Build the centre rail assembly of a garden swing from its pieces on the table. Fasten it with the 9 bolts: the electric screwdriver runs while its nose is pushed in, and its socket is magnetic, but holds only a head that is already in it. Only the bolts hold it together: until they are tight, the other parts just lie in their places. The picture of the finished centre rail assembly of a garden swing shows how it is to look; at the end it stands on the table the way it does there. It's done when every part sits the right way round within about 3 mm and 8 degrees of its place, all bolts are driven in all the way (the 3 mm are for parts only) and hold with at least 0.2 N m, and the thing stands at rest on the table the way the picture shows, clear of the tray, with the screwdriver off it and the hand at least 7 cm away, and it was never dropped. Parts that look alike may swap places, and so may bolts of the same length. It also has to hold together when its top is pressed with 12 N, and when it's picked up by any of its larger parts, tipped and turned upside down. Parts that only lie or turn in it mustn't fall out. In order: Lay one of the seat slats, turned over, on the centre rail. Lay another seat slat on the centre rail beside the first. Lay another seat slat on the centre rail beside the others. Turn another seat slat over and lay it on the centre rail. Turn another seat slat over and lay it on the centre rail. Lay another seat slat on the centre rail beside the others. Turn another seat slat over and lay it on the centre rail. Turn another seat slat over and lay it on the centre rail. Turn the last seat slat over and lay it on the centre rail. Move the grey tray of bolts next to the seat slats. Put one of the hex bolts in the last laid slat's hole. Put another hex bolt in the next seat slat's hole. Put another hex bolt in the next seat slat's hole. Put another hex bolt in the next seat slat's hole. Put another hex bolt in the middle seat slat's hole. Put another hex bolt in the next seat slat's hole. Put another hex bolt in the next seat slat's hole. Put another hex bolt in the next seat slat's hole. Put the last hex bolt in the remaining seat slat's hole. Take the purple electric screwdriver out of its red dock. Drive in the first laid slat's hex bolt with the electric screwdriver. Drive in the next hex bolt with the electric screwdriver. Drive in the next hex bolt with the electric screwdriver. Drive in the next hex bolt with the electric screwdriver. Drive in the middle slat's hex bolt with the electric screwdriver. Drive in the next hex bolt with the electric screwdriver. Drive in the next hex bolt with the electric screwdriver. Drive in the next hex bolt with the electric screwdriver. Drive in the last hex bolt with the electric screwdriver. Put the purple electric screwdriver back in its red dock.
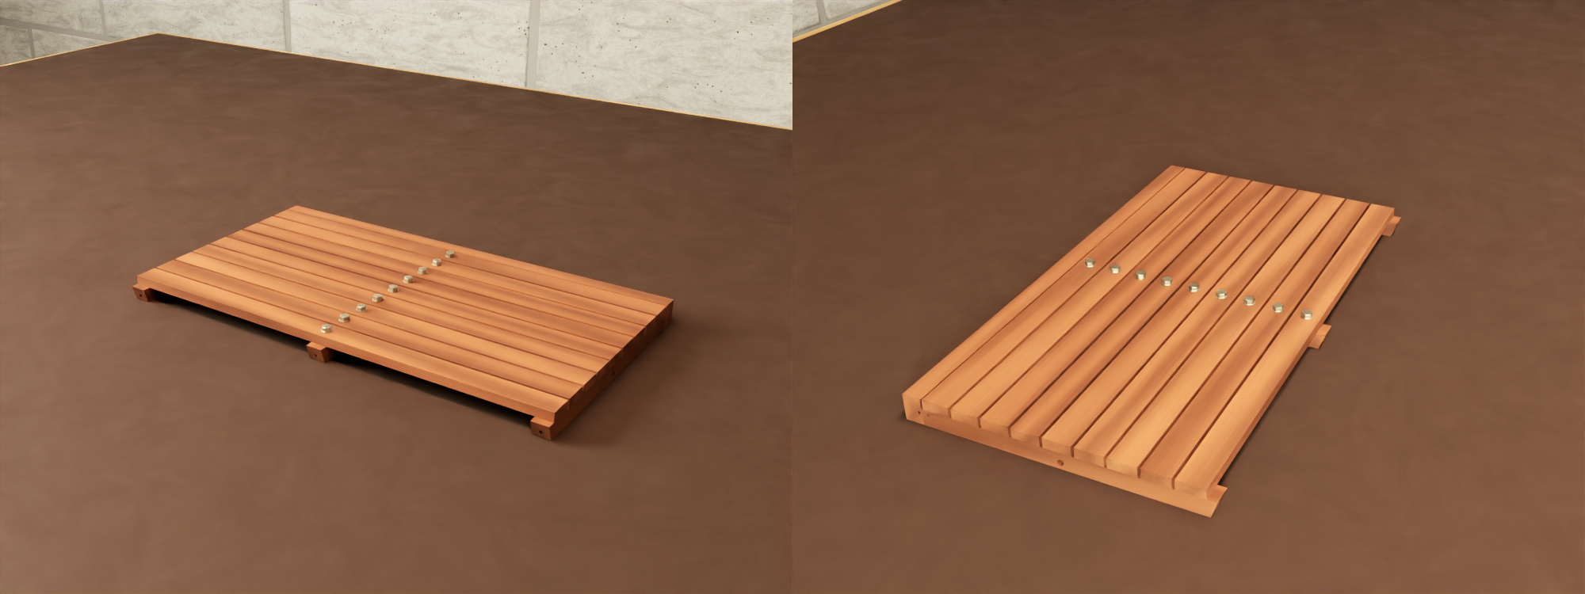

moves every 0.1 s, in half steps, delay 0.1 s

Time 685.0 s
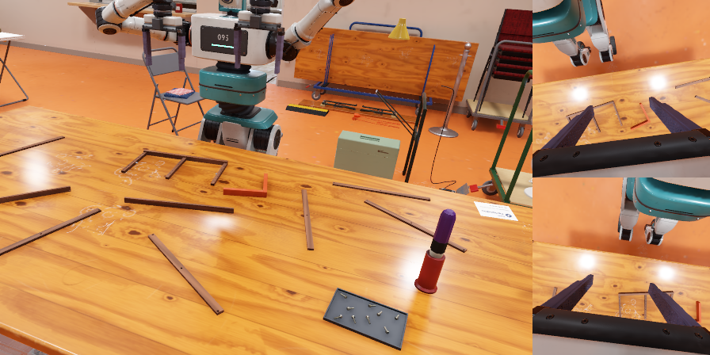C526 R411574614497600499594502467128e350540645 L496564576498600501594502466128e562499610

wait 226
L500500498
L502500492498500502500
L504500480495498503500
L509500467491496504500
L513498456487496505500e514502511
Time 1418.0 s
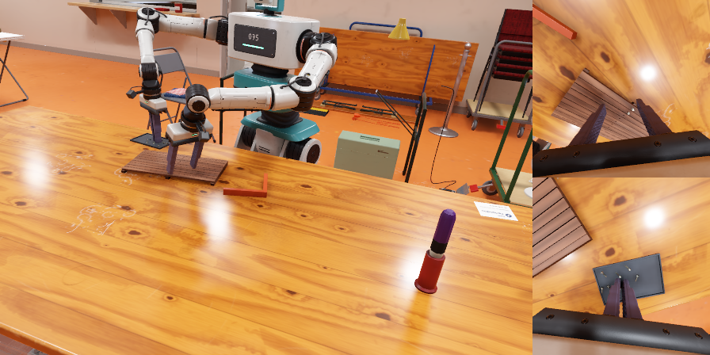C526 R401643604507600503433502574006e382539664 L439635526478593529423502436071e528569531

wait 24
R502494500
R502476498
R504462493498496498500
R505458485495492495500
R509466477489488492500
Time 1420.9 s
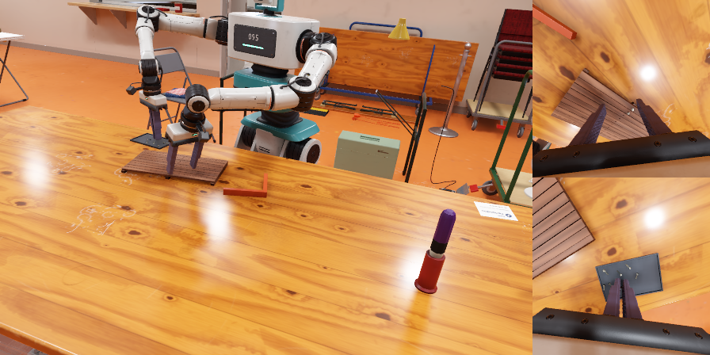C526 R401639603508600503432503573006e382537665 L439635526478593529423502436071e528569531

R512480470486482491500
R516490462482476490500
R519496459478474487500
R519498459476474487500
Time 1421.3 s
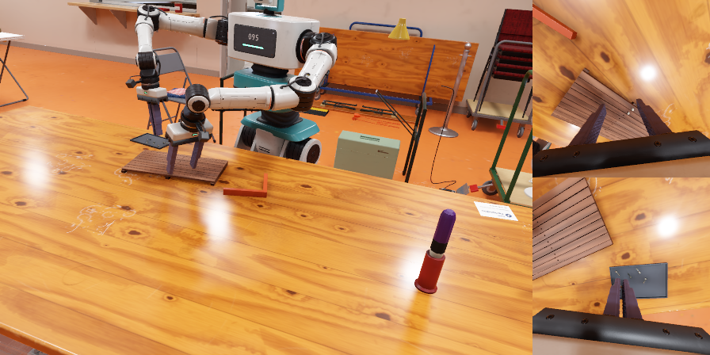C526 R404633596515599494423515562006e382538667 L439635526478593529423502436071e528569531

R517498459476474489500
R517498459475474491500
R517496459473474492500
R517496459473474492500
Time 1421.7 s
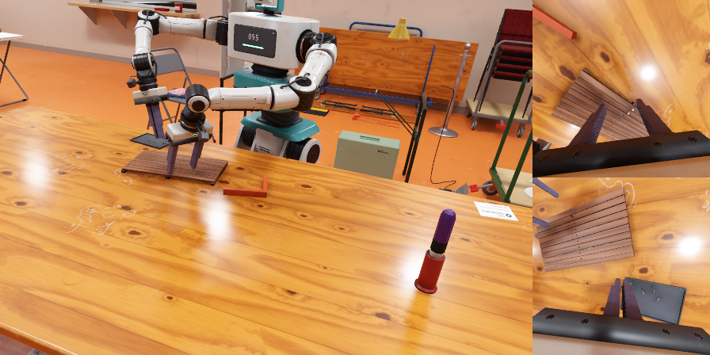C526 R408633587526595481414532541006e381542669 L439635526478593529423502436071e528569531

R517498459473476492500
R519498459473476494500
R517496459470476496500
R517494459470478496500
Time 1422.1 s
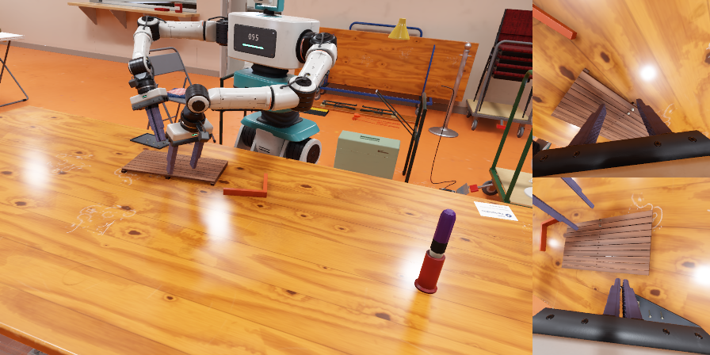C526 R412633577536588468411542516006e381548670 L439635526478593529423502436071e528569531

R517494459470478496500e502524498
R517496459470478498500
R518496461469478500500
R518496461467480499500
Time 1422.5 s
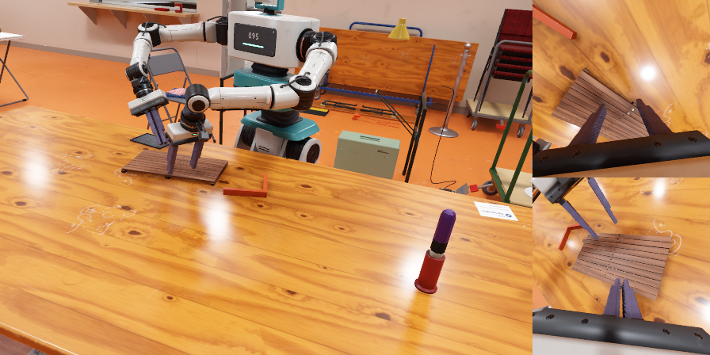C526 R416631567545578456411545490006e382554669 L439635526478593529423502436071e528569531

R516494461467482499500
R516496461467482501500
R516496461467482501500
R518496461467484501500
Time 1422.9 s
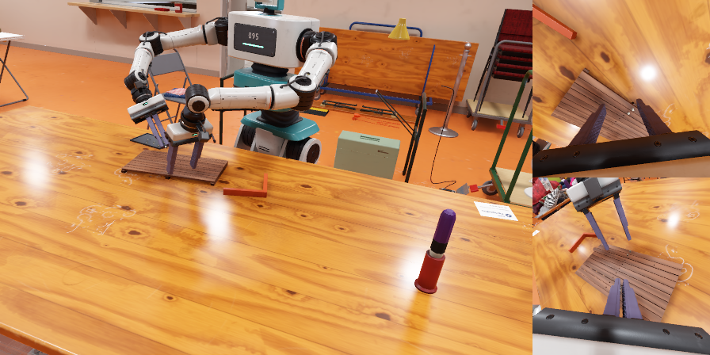C526 R420630558552566446415540466006e383563669 L439635526478593529423502436071e528569531

R518494463465484503500
R516494462464486505500
R516494461464488505500
R518492461464488505500
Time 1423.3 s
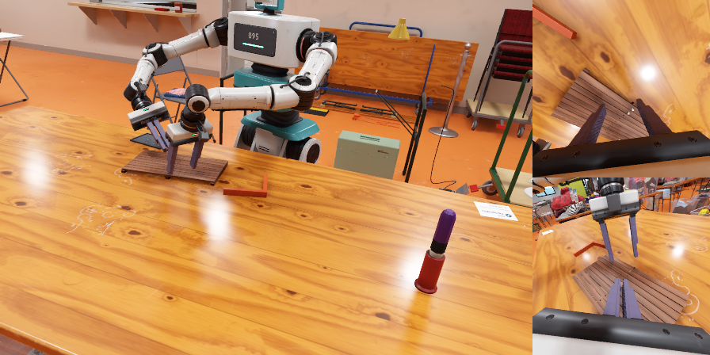C526 R424629550559552437420527447006e387574667 L439635526478593529423502436071e528569531

R516492462466488505500
R516496464468492506500
R515504466473494505500
R514512472481496502500
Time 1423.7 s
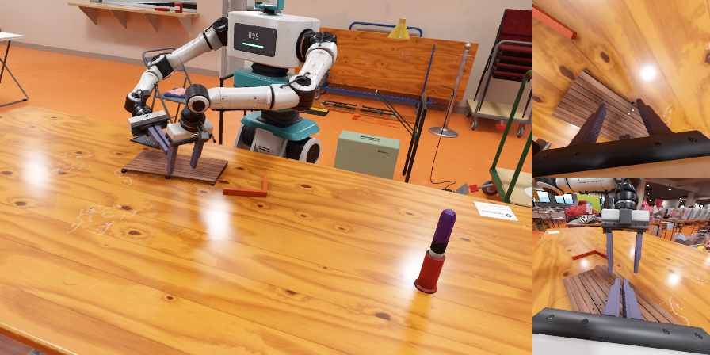C526 R428627541563537431424508435006e394585662 L439635526478593529423502436071e528569531

R513518478489498502500
R510520484493500503500
R506520491
R503514495e501508494
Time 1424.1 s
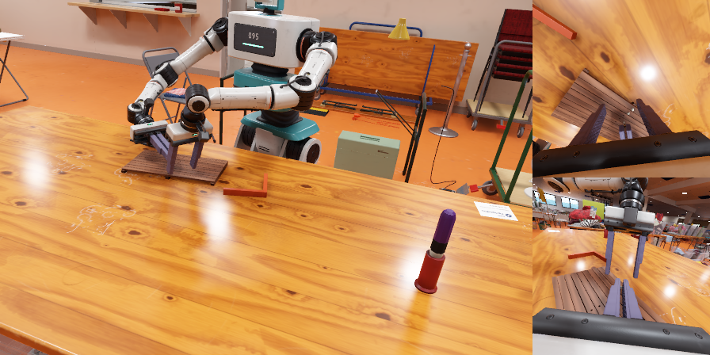C526 R431631536564530429426500433006e399591658 L439635526478593529423502436071e528569531

R500510498
R500506500
hold
R500502500
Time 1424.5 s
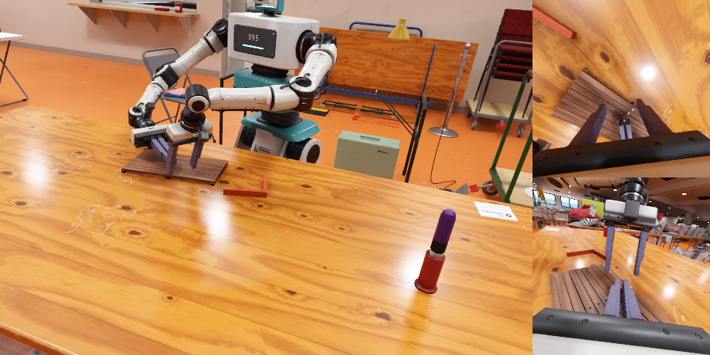C526 R431633535563530429425500433006e400592657 L439635526478593529423502436071e528569531

R500502500
hold
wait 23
R500502500
R500504500
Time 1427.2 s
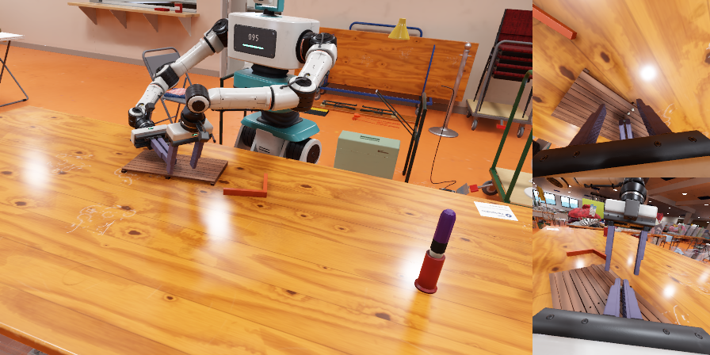C526 R431633535564530429425500433006e400593657 L439635526478593529423502436071e528569531

R500504500
R500504500
R500504500
R500504500
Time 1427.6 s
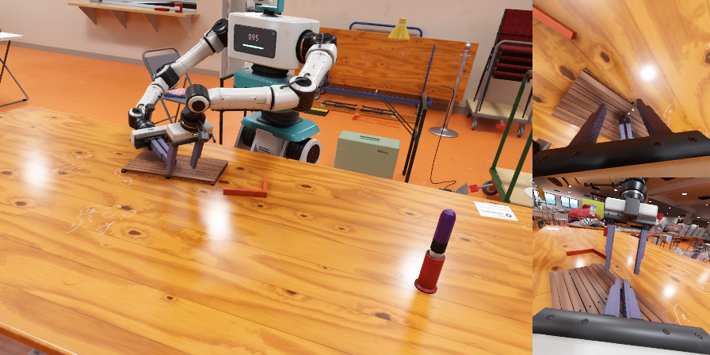C526 R431634535564530429426500433006e400593657 L439635526478593529423502436071e528569531

R500506500
R500506500
hold
R502502500
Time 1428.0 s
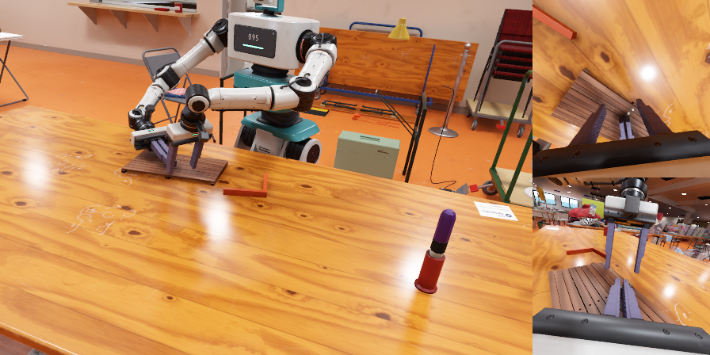C526 R431635535564530429425500433006e401593656 L439635526478593529423502436071e528569531

hold
hold
hold
hold
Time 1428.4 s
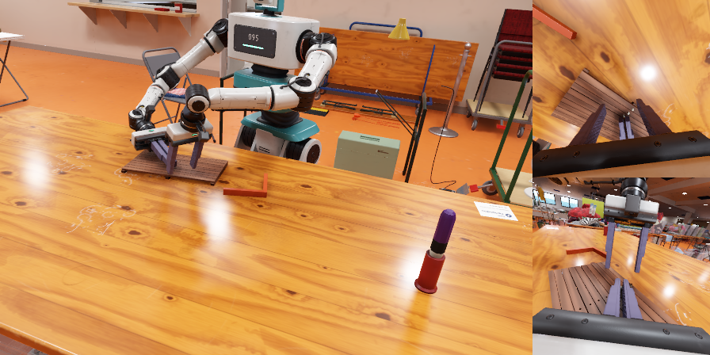C526 R431635535563530429425500433006e401594656 L439635526478593529423502436071e528569531

hold
R500500500
hold
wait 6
R500504500
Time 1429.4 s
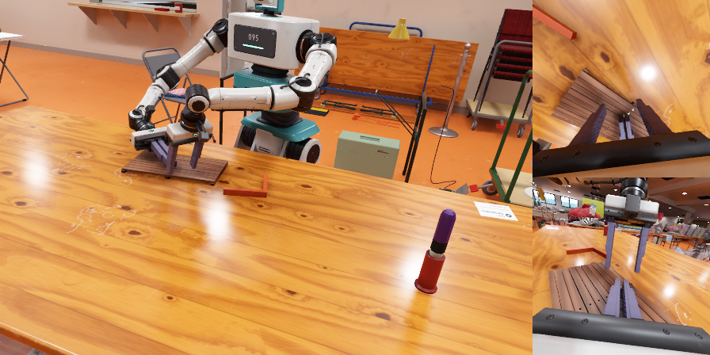C526 R431635535564530429425500433006e401594656 L439635526478593529423502436071e528569531

R500506500
R500506500
R498506500
hold
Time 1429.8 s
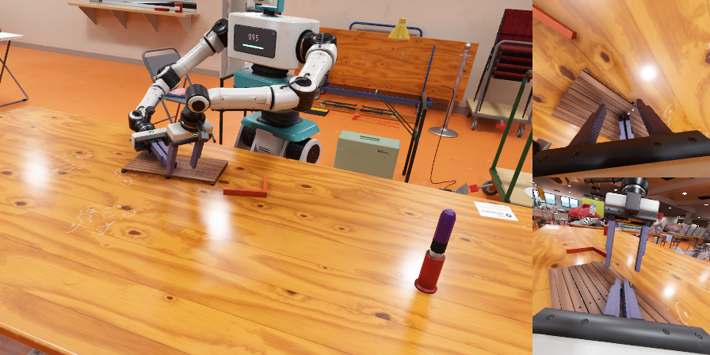C526 R431637535564530429426500433006e401594656 L439635526478593529423502436071e528569531

R500502500500500500514
R500502500500500500504
hold
hold
hold
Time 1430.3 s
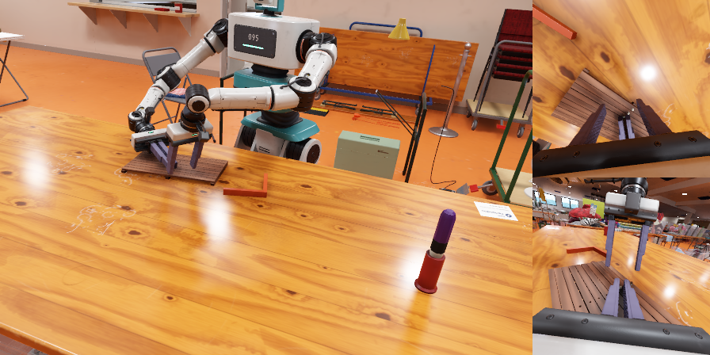C526 R431637535564530429426500433020e402594656 L439635526478593529423502436071e528569531

R498490500
R498480502 L500500502
R497476504 L502500511
R497476504 L504500519
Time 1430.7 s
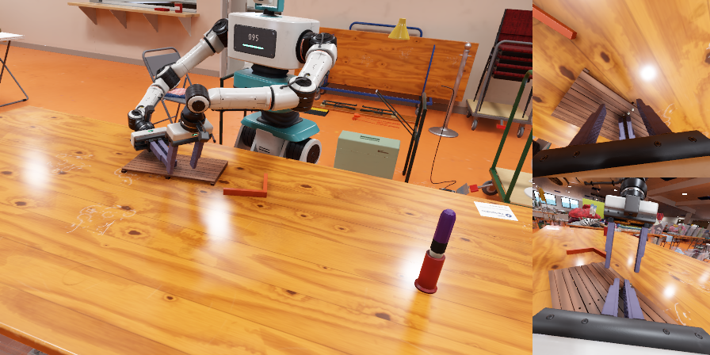C526 R431635535564530429426500433010e401593657 L439635526478593529423502436071e528569531

R498472502502500500500 L504500519
R497468504504500501500 L503500513
R495470515508500502500 L501500506
R490476529514502503500
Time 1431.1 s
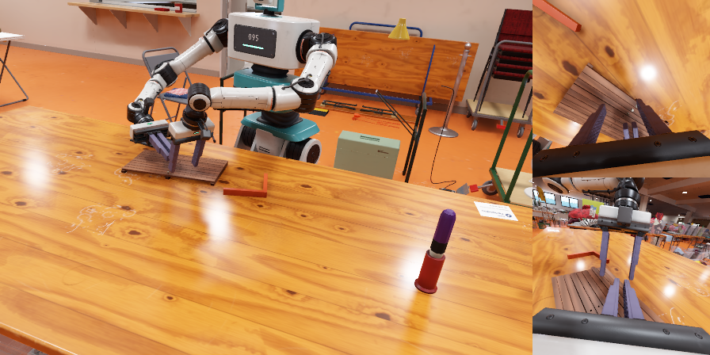C526 R430629536564531429426501433010e397590658 L440635530478593529423502436071e530570531

R484486539523504505500
R478498547529504508500
R475504552531506508500
R474508556533506509500
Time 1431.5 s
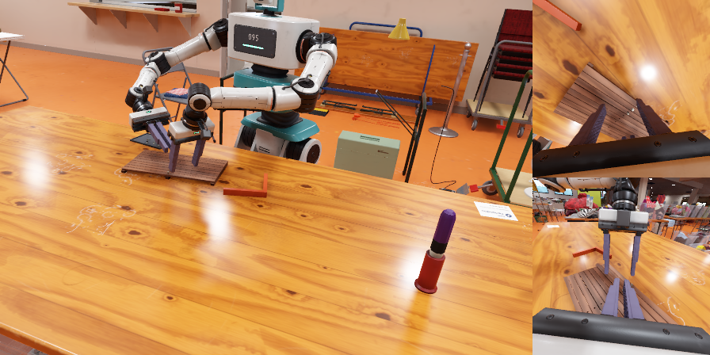C526 R426626544560545434423508436010e389579665 L440635530478593529423502436071e530570531

R472508555533506509500
R472508555533508509500e479436514
R474508556532510511500
R472506555532510511500
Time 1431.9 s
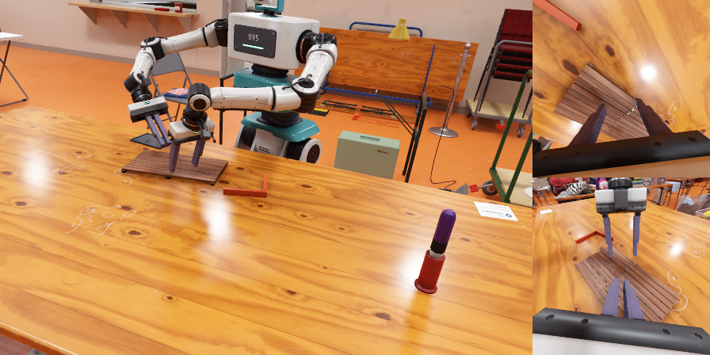C526 R420628557552564444419517444010e383565670 L440635530478593529423502436071e530570531

R474508556532510511500
R474508556532510513500
R474506556532512513500
R472506557532512513500
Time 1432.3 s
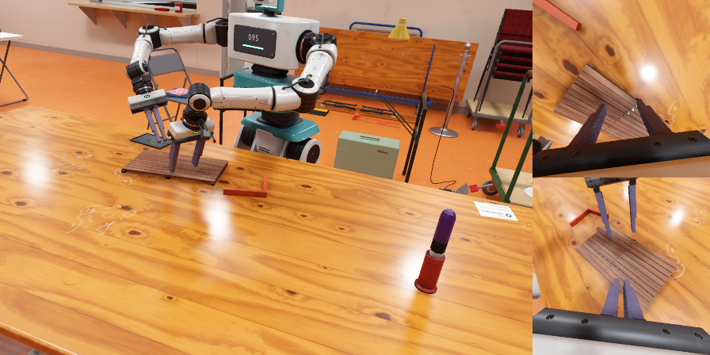C526 R414629570541581458413522456010e381555673 L440635530478593529423502436071e530570531

R472506557532512515500
R472504557530514514500
R470502557530514514500
R469504559529514516500
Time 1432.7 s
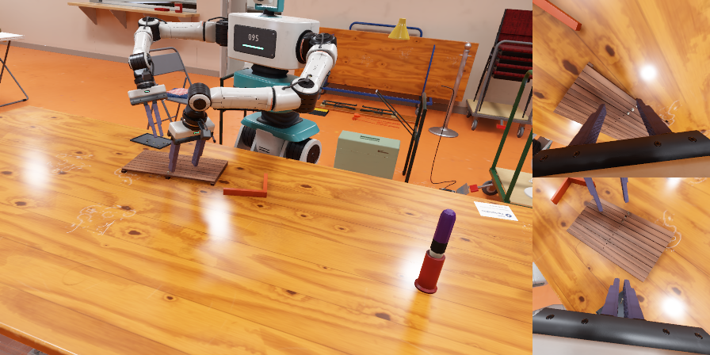C526 R407630583528592474407520471010e381548674 L440635530478593529423502436071e530570531

R470504557527514518500
R472504557527514518500e501474494
R472504557527514516500
R475506552525512515500
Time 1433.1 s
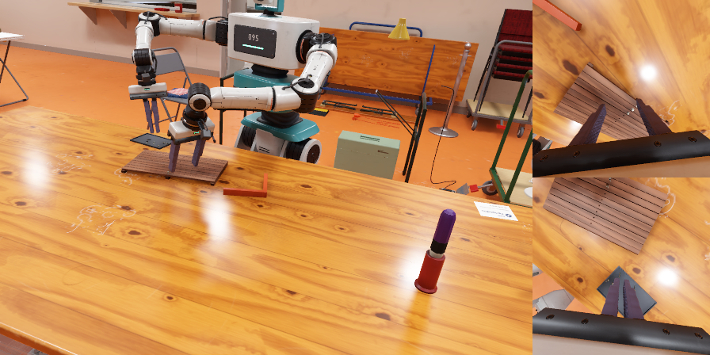C526 R400631596514599492402512485010e381543674 L440635530478593529423502436071e530570531

R481510543520510514500
R485512532514508511500
R490510518509504506500
R496510507504502503500
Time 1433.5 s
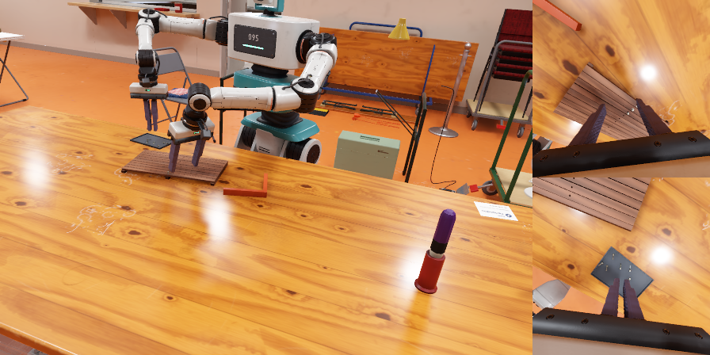C526 R396633606503600506400503495010e381541672 L440635530478593529423502436071e530570531

hold
hold
R500500500
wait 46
R500500500500506500500
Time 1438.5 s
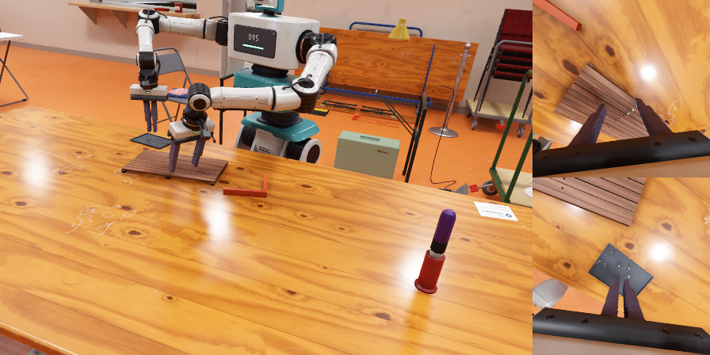C526 R395634607502600508400502496010e381541672 L440635530478593529423502436071e530570531

R500500500500514500500
R500500500500522500500
R500500500500528500500
R500500502500532500500
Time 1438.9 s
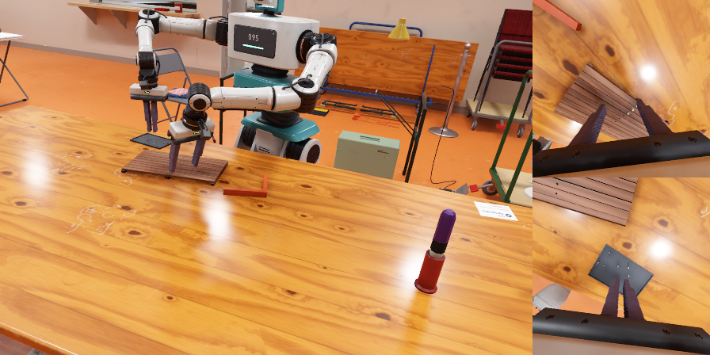C526 R395634607503600507400502506010e381541672 L440635530478593529423502436071e530570531

R498500502500534500500
R498500500500534500500
R500500500500534500500
R500500500500534500500e499494504
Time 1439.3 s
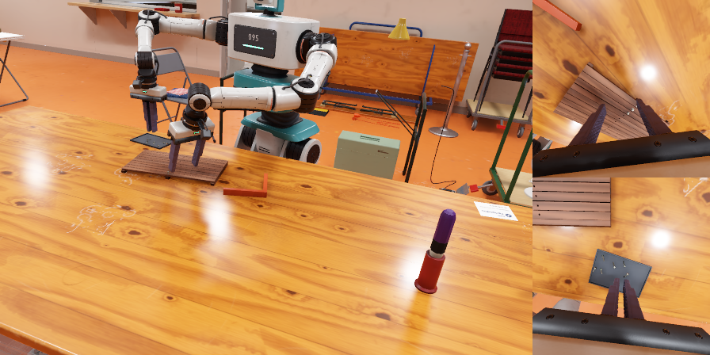C526 R395634607505600506405502531010e381542673 L440635530478593529423502436071e530570531

R500500502500534500500 Le502502500
R498502502500536500500e501498504
R498500500500536500504
R498496498500534500500
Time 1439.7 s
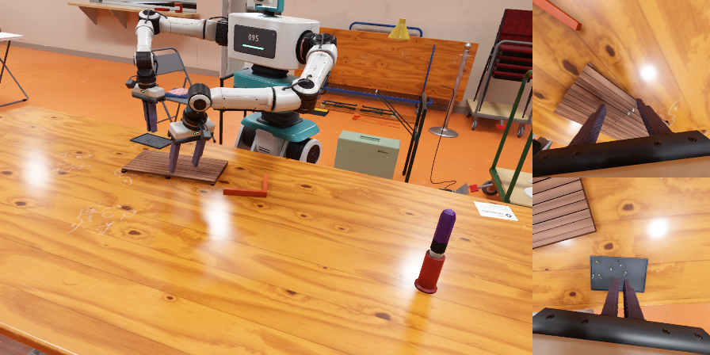C526 R395635608506600505417502556010e381542674 L440635531478593529423502436071e530571531

R498500500500534500500
R498502500500532500500
R500500500500526500500
R500500500500520500497
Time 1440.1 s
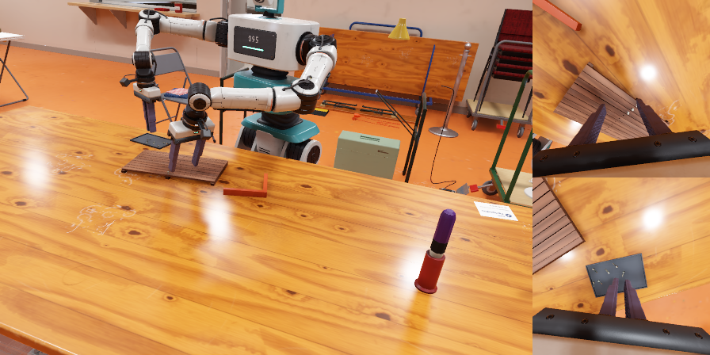C526 R395634608507600503434502575014e381541675 L440635530478593529423502436071e530571531

R500500502500514500500
R500500502500508500500
R500500500
hold
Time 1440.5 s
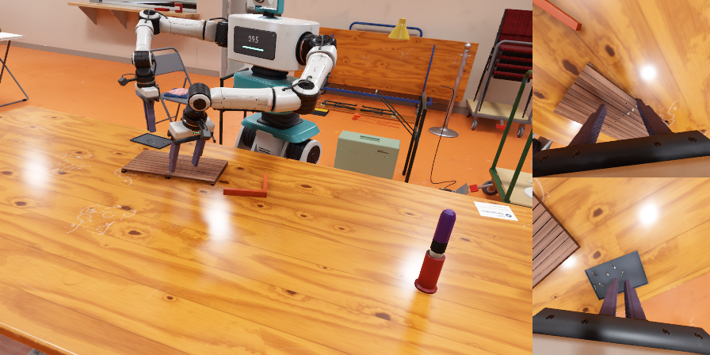C526 R395634608508600502443502582014e381542675 L440635530478593529423502436071e530571531

hold
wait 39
R500502500
R493508496
R482516490
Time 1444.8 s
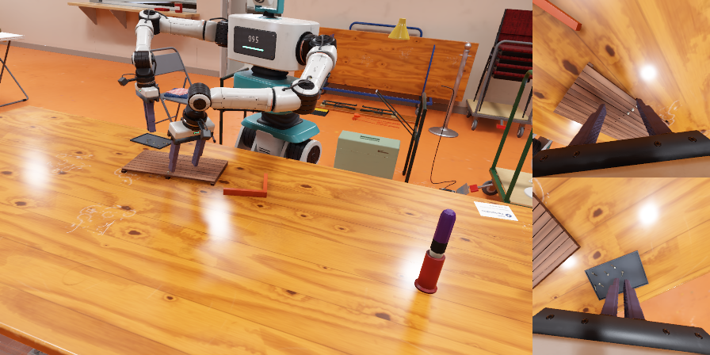C526 R395634608508600502444502583011e381542675 L440635530478593529423502436071e530571531

R479524485500502500500
R479526485
R484522489
R491516494
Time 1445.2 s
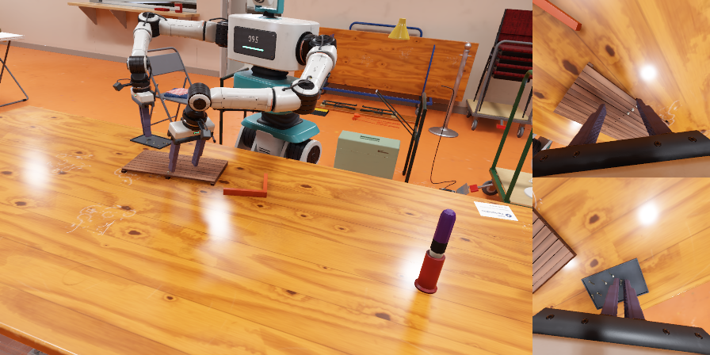C526 R390639606508600502444502583011e381544672 L440635530478593529423502436071e530571531

R496512497
R498510500500500500500
R500508500
R500508500
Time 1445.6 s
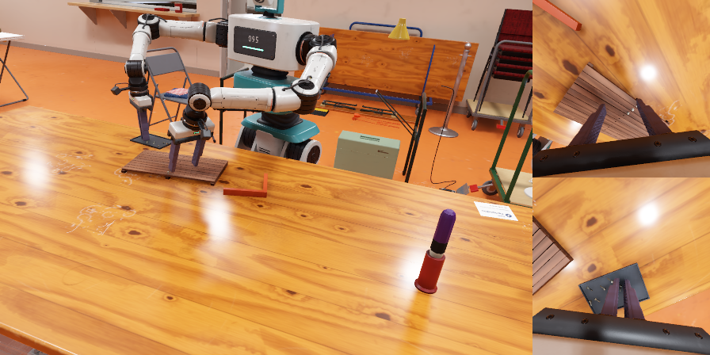C526 R389642605508600503444502583011e381546671 L440635530478593529423502436071e530571531

R500508500
R500506500
hold
R500504500500500500489
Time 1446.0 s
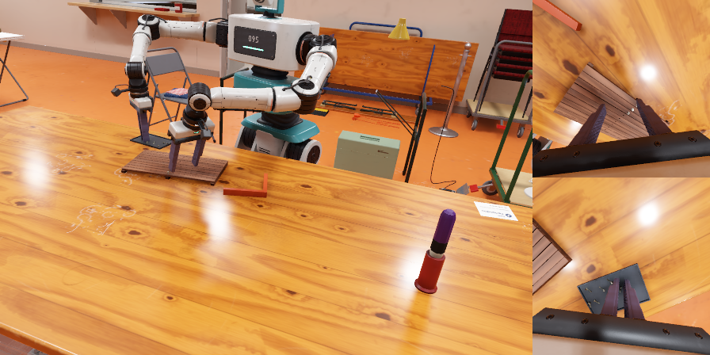C526 R389643605508600502444502583011e381546670 L440635530478593529423502436071e530571531

hold
hold
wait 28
R500502500
R500488500
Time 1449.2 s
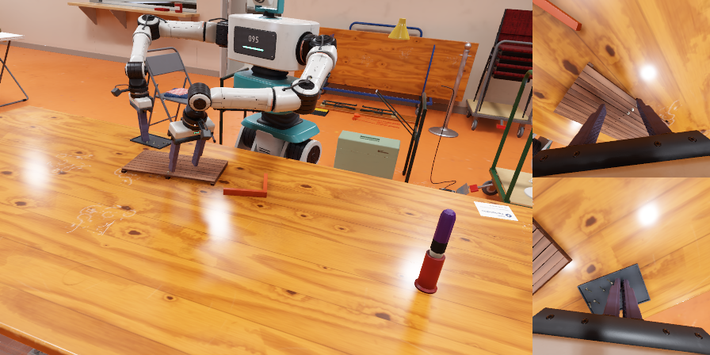C526 R389643605507600502444502583006e381546670 L440635530478593529423502436071e530571531

R500472498
R503460495496494497500
R510460490493488494500
R517472479489484492500
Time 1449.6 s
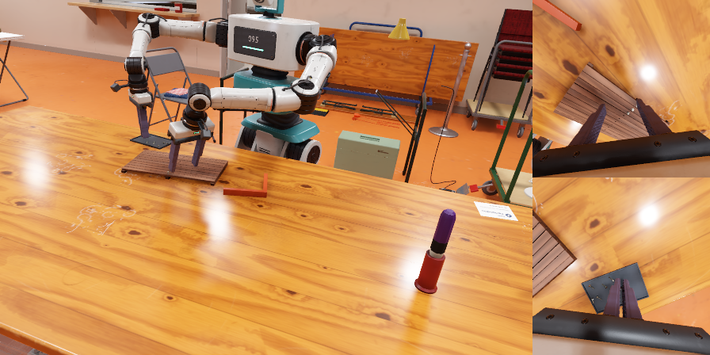C526 R389638604508600501443504582006e381544672 L440635530478593529423502436071e530571531

R520484472486480491500
R521492466482476488500
R524498464480472488500
R524500464478472489500
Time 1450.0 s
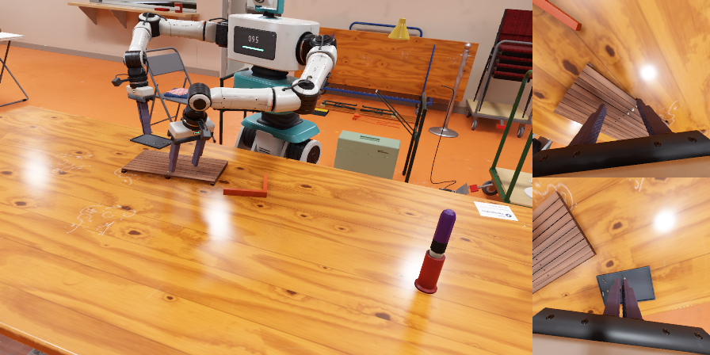C526 R394634598516598493432516571006e381545674 L440635530478593529423502436071e530571531

R524498462475474491500
R524496462475474493500
R524496462475472493500e499510504
R524498462475474493500
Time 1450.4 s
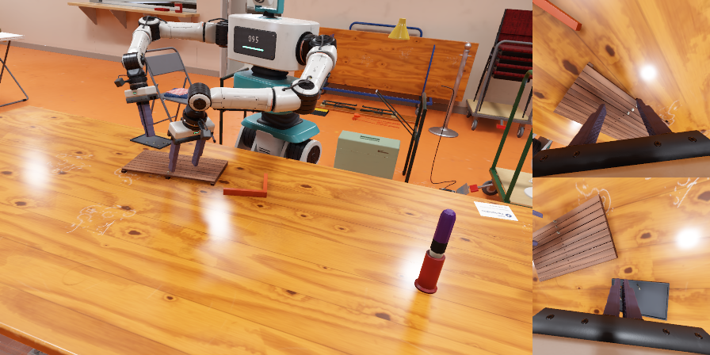C526 R399633589526595480420532551006e381548675 L440635530478593529423502436071e530571531

R524496462475474495500
R524496464473474494500
R524498464472476496500
R524498464472478496500
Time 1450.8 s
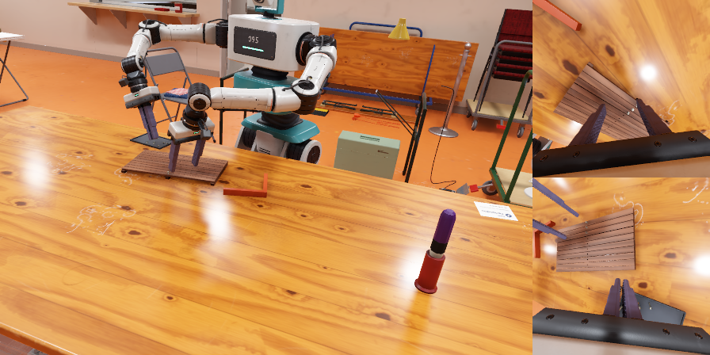C526 R405633581536588469414544526006e381552675 L440635530478593529423502436071e530571531

R526494463472476498500
R526492463472476498500
R526494464469478500500
R524494464469480500500
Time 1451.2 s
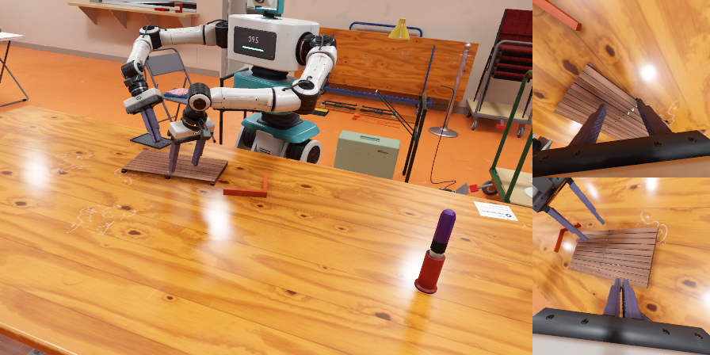C526 R410632572544579458412548500006e381557674 L440635530478593529423502436071e530571531

R524494464469480500500
R524496464469480502500
R522496464469482504500
R522494464467482503500
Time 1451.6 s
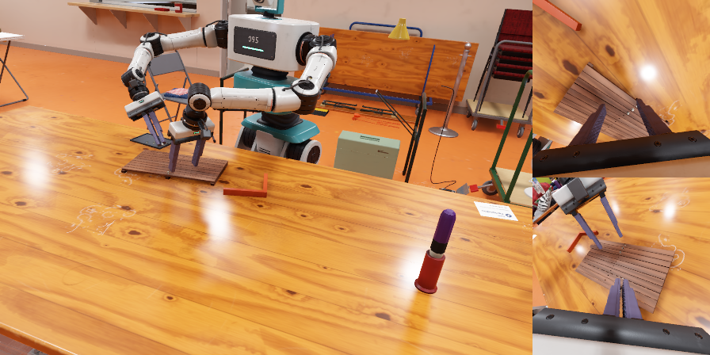C526 R416630564551568448414545474006e383564673 L440635530478593529423502436071e530571531

R521494466467482503500
R521494466467484503500
R522494464466486505500
R522494464466488505500
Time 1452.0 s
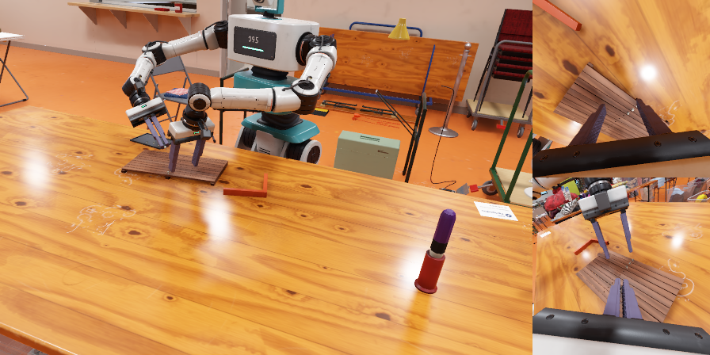C526 R421629556558555440418534453006e385573672 L440635530478593529423502436071e530571531

R523494466466488505500
R523494466466488507500
R521496468466490507500
R521504470470492506500
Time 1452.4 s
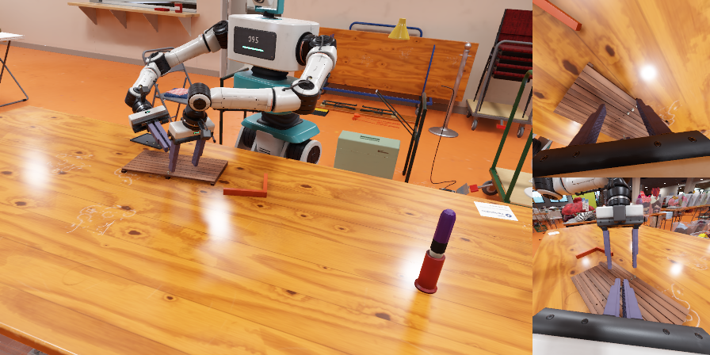C526 R426627548562541433423516439006e390584668 L440635530478593529423502436071e530571531

R520510472477494503500
R517516477485496503500
R514518482491500502500
R511518488
